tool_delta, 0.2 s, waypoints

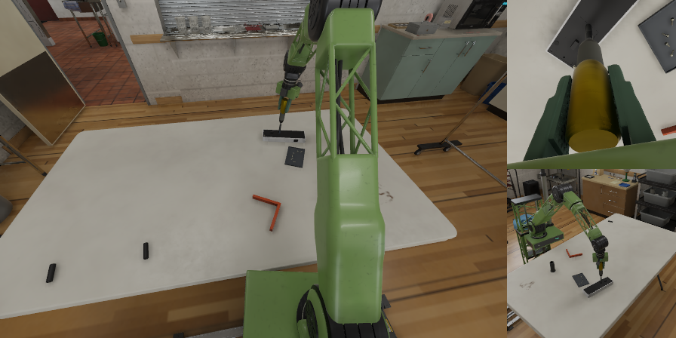R 158 555 924, -11 99 -5, 77 5 -64, 34. Base. Head 2 48. Camera 747, 0 74 67, 100 0 0

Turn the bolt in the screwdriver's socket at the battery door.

R501522501516500498466 B500500500
